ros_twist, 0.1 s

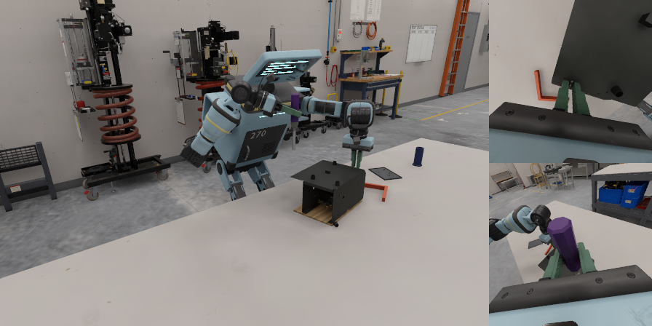R 567 -203 416, 53 76 -38, 82 -57 0, 28. L 613 90 166, -2 5 -100, -94 -34 1, 9. Base. Camera 1352 -924 624, -79 50 -35, 54 84 -4

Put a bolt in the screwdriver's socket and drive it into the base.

right_twist: {linear: {x: 0.000, y: 0.000, z: 0.000}, angular: {x: 0.00, y: 0.00, z: 0.00}}
right_gripper: {position: 0.000}
left_twist: {linear: {x: 0.002, y: -0.001, z: -0.008}, angular: {x: 0.00, y: 0.00, z: 0.00}}
left_gripper: {position: 0.010}
cmd_vel: {linear: {x: 0.000, y: 0.000}, angular: {z: 0.00}}
